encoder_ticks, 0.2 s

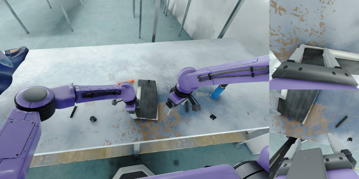R joints 150 42 17 128 -49 -58 39, 401 -252 152, 1 -1 -100, 43 -90 1, 94. L joints 87 9 67 81 -64 -66 -17, 470 -60 22, -5 -20 -98, 97 -24 0, 65. Torso joints 732. Base. Camera 125 -11 681, 61 -8 -78, -14 -99 0
3755,2521,2240,3500,1486,1384,2496,94,3042,2153,2806,2973,1322,1303,1853,65,732,0,0,2048

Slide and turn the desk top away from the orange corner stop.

3757,2522,2239,3501,1486,1384,2496,94,3029,2194,2827,2973,1353,1254,1673,55,732,0,0,2048
